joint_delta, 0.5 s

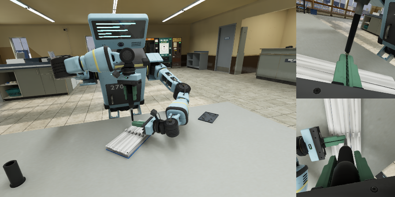R joints 131 13 -84 94 -79 98 118, 466 -1 243, 0 0 -100, -59 -81 0, 34. L joints 96 20 -87 59 -22 88 -106, 473 8 94, -64 -76 -9, -76 65 0, 2. Torso joints 365. Base. Camera 1173 -84 474, -92 23 -32, 25 97 -4

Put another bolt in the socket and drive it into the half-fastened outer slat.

R498499499500497498500466 L500500500500500500500498
